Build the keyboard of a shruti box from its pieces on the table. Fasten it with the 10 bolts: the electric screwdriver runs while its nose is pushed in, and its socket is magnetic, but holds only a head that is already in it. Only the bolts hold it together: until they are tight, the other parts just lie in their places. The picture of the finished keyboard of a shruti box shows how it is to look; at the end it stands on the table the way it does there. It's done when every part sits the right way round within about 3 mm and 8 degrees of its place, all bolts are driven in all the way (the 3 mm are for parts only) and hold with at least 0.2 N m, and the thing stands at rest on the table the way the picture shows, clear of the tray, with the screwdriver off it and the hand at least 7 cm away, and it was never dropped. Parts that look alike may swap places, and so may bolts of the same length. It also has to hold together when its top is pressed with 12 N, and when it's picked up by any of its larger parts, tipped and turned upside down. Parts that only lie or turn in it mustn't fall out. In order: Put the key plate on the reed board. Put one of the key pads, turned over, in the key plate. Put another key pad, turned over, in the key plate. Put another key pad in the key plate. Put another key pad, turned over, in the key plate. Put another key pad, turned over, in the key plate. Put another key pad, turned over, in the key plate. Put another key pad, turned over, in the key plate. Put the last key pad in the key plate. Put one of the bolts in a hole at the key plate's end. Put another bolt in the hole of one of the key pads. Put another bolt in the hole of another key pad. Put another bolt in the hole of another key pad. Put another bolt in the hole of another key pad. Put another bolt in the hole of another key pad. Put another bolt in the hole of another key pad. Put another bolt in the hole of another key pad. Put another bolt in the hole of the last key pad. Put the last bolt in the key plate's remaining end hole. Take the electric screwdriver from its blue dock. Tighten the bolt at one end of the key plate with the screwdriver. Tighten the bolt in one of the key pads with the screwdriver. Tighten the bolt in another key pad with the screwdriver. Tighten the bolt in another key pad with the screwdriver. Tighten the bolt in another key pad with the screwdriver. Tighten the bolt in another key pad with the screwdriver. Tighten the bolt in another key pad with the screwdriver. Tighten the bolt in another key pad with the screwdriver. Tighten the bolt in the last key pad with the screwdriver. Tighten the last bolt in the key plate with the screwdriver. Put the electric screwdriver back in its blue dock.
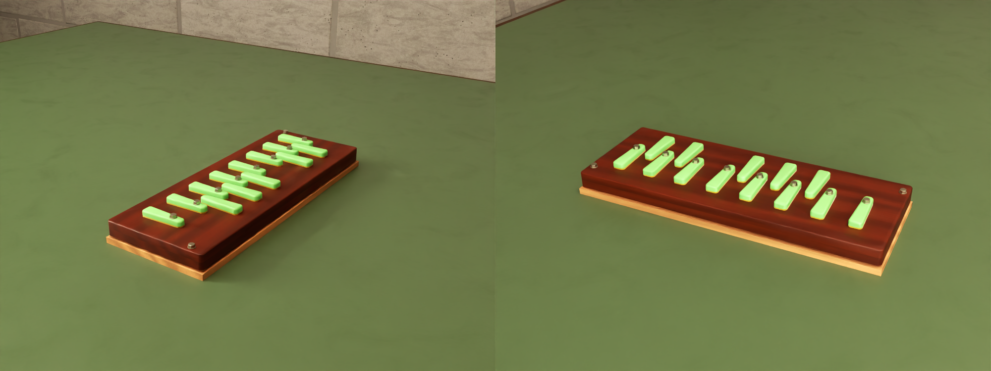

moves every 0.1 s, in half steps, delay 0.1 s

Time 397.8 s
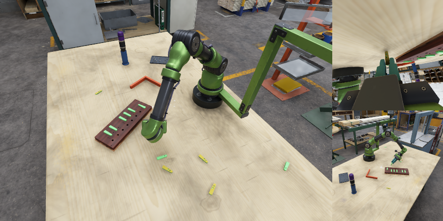C546 R489657382500570572400500500012e516565389

R499508486457500499500
R499510486458500500500
R501512484460500499500
R501514487460500499500
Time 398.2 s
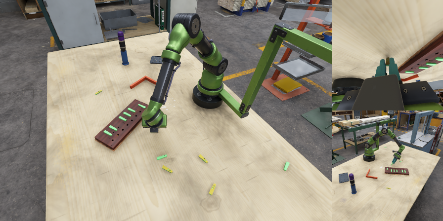C546 R489659378500588547400500500012e516556401

R500516490458500500500
R499518491458500500500
R499518491460500499500
R500518493466500500500
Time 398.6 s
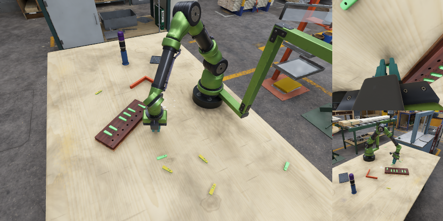C546 R489663375500599515400500501012e516550413

R501516494470500499500
R499514496480500500500
R499512498490500500509
hold
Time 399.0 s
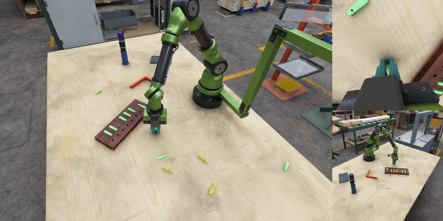C546 R489665374500600500400500501012e516549418

R500504500
hold
hold
hold
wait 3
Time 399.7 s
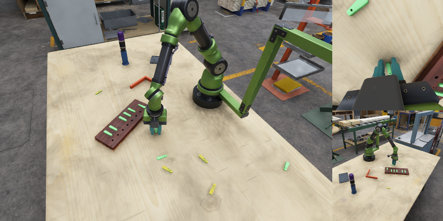C546 R489666374500600499400500501021e515549418

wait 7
R500500503501498502488
hold
R500500500502500499500
hold
hold
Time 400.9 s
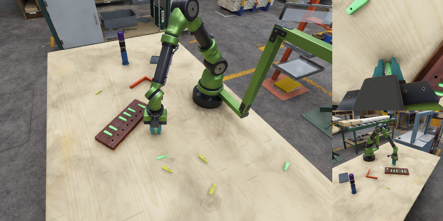C546 R489666375500600500400500500014e515549418

hold
hold
R500500500498500501497
hold
R500500500500500500500
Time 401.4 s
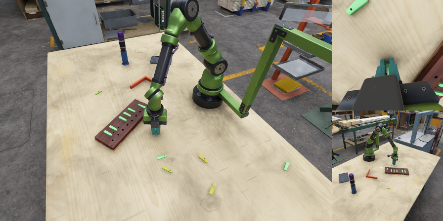C546 R489666375500600500400500500011e515549418

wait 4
R500498500
R498494501500498500500
R496482505500494500500
R493472510500486500500
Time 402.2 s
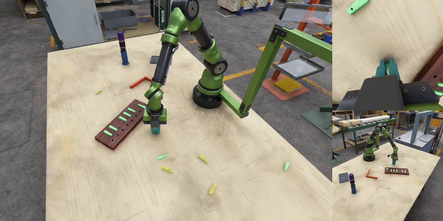C546 R488664375500600500400500498011e516549419

R484462519500474500500
R477458529500462500500
R468460541500452500500
R463470551500444500500
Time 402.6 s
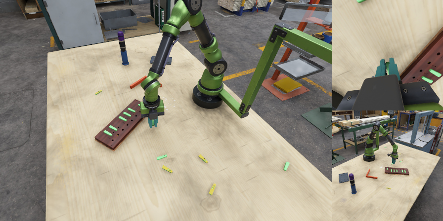C546 R485657380500600500403500477011e518546424

R458482558500440500500
R457492560502438499500
R459502559502438499500
R463510554500442500500
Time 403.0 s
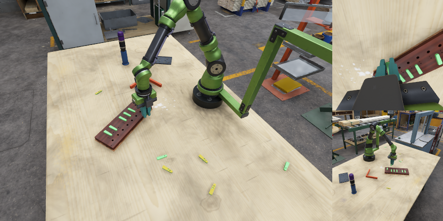C546 R476653392500600500421500438011e518545433

R468514545501450502500
R477514534501460502500
R485512521500474500500
R493508510500486500500
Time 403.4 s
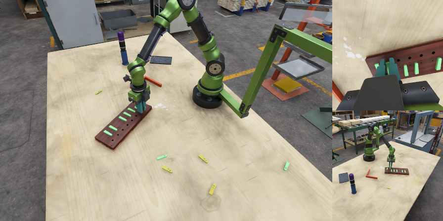C546 R470656401500600500446500416011e515547439

R498504504
hold
hold
hold
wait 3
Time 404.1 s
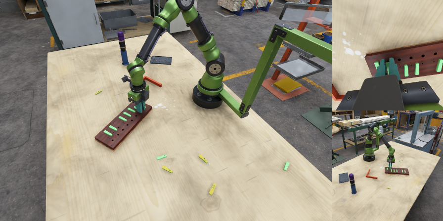C546 R469657401500600500450500414011e514548440

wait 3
R500502500500498500500
R500506500
R500510500500498500500
R500512500500498500500
R501512502500498500500
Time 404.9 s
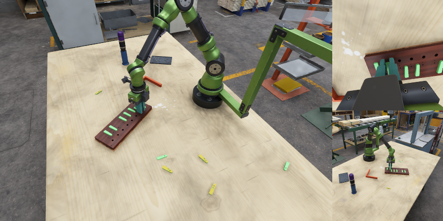C546 R469658401499600500451500413011e513549440

R501510502
R500506500
R500504500
hold
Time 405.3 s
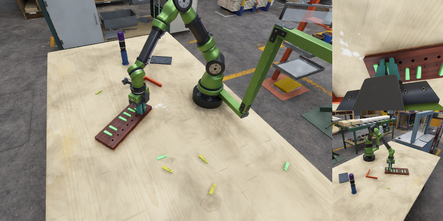C546 R469660402500600500451500413011e512549440

R500502500
hold
hold
hold
Re503498490
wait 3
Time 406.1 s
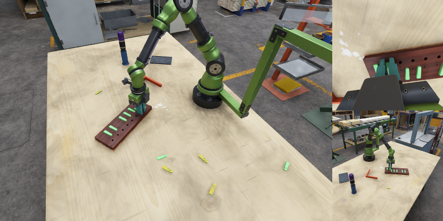C546 R469660402499600500451500413011e512549438

R500502500500500500509
hold
hold
hold
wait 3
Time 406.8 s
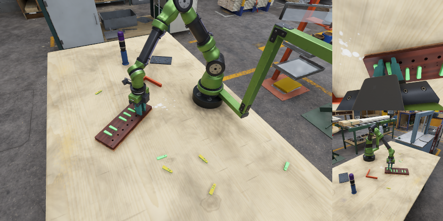C546 R469661402499600500451500413020e512549438

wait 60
R500496500
R502490499
R500482497500504500508
R503474490500514500500
R504466482500526500500
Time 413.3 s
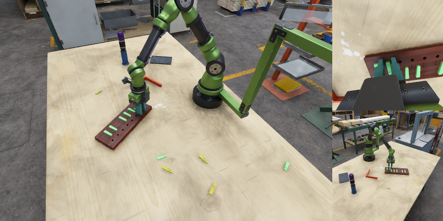C546 R470659401499600500450500413020e513548438

R509464471500538500500
R512466459500552500500
R516474447500560500500
R520482439500564500500
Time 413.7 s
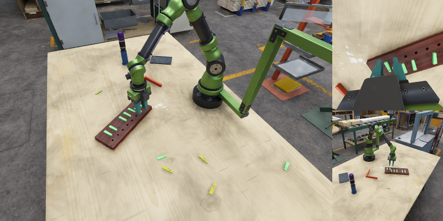C546 R472651394499600500425500434028e519545433

R522488435500566500500
R524490434499566498500
R524496431497566500500
R527500428498568501500
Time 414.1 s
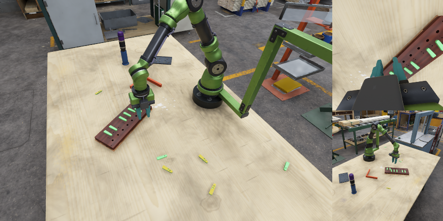C546 R476648382500600500405500470028e520545427

R530504426500570500500
R529508427500570500500
R527510428500568500500
R528512430500568500500
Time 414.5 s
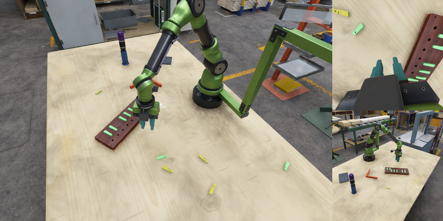C546 R482649366500600500402500520028e520546417

R529514434498568501500
R527518438498566501500
R525522442497564500500
R523528446499564498500
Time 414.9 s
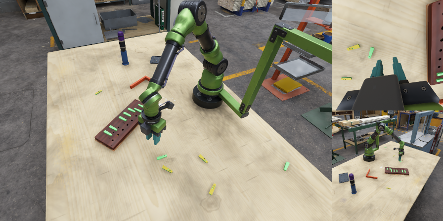C546 R489653351500600500427500568028e521551404

R518530457500558500500
R515530467498548501500
R509526479498534501500
R506518488500518500500
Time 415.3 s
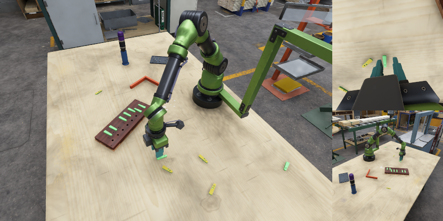C546 R492658343500600500456500590028e521554398

R502510496500508500500
hold
hold
hold
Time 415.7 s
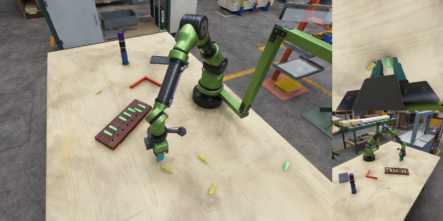C546 R493661341500600500464500593028e521556396

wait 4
R500504500
R500508500
R501514502
R501518502
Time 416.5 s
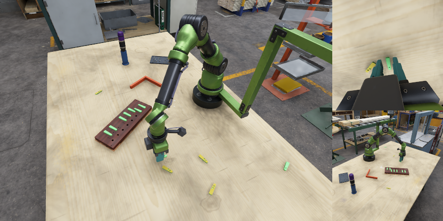C546 R493662341500600500464500593028e521556395

R500518500
R500516500
R500512500
R500508500500500500480
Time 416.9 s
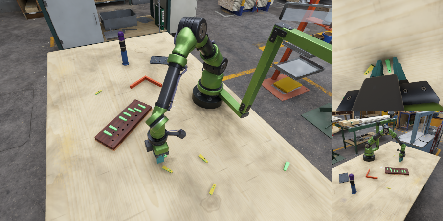C546 R493665342500600500464500593028e520557394

hold
hold
hold
hold
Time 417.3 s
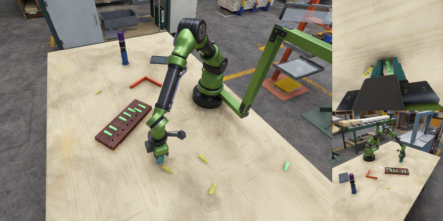C546 R493666342500600500464500593021e520558394

hold
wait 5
Re510498493
hold
R500498500
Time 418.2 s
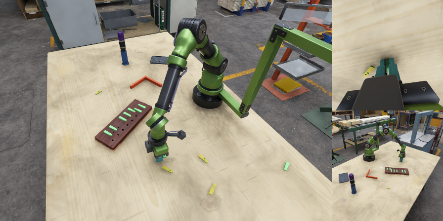C546 R493666342500600500464500593011e521558393

R500496500
R498488501500496500500
R494476502500488500500
R486464505500476500500
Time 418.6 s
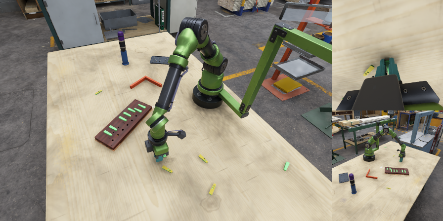C546 R493665342500600500463500593011e521557394

R475456506500462500500
R464456511500448500500
R455460516500438500500
R448468518500434500500
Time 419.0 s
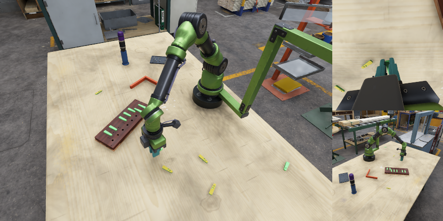C546 R488656343500600500440500580011e520555398

R444476518500432500500
R442482519502430499500
R439488522500430500500
R439492522500430500500
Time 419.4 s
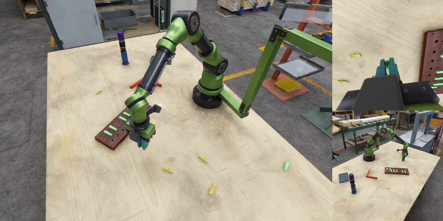C546 R476651347500600500409500542011e514556404

R439496522501430502500
R439500522501430502500
R440504523500430500500
R442506522500430500500
